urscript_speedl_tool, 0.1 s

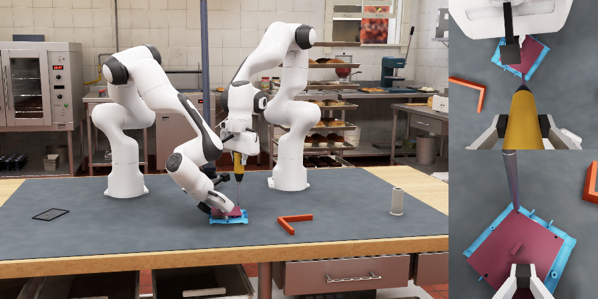R -10 566 1696, 55 71 44, 62 0 -78, 0. L 56 403 1761, -1 100 0, -55 0 83, 37. Camera 612, 0 20 98, 100 0 0

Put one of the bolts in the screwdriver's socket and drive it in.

speedl(in_tool([0.000, 0.000, 0.000, 0.00, 0.00, 0.00]), a=5) # right
rq_move(254) # right
speedl(in_tool([-0.007, 0.004, 0.017, 0.00, 0.00, 0.00]), a=5) # left
rq_move(170) # left
